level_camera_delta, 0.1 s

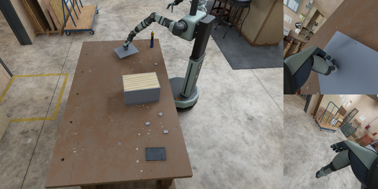R 358 969 2314, -23 97 -1, -55 -13 82, 81, tips 13 -10 103, 18 89 104, 3 89 105, -11 90 102. L -186 1186 1762, -1 100 -1, 87 1 49, 6, tips 13 -23 104, 13 -46 106, 5 -38 54, -9 -35 48. Base. Camera 1251, 0 75 67, 100 0 0

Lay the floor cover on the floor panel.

R500500500t500500500 L493472457500509499494t501494498i501507497m500500500r500500500 B500500500
